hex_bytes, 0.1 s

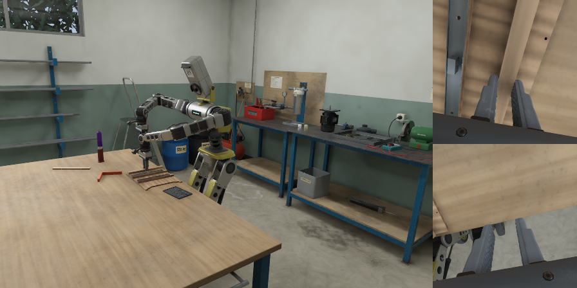R -517 538 2130, 0 100 1, -58 -1 82, 28. L -448 673 1922, 1 100 1, -59 0 81, 18. Base. Camera 708, 1 25 97, 100 -3 0

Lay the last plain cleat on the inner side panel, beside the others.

800800800800800800BE1804800818800800800E7A800800800
